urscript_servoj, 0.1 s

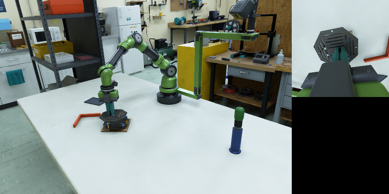R joints 18 42 38 84 -48 75 -41, 486 55 99, 0 0 -100, 70 -71 0, 7. Camera 946 965 590, -56 -73 -38, -77 63 -6
servoj([0.3178, 0.7311, 0.6575, 1.4603, -0.8371, 1.3072, -0.7218])
rq_move(236)

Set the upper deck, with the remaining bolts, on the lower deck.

servoj([0.3453, 0.7157, 0.6623, 1.5043, -0.8271, 1.2753, -0.7253])
rq_move(255)
